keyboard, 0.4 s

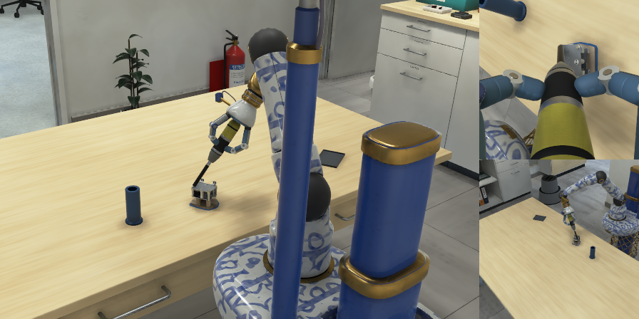R -34 715 1565, -53 80 -27, 70 59 40, 29, tips 0 -22 132, 23 10 132, -17 11 132. Base. Camera 884, 1 43 90, 100 -3 0

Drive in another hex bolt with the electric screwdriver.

> a2 r2 s1 i1 l1 x15
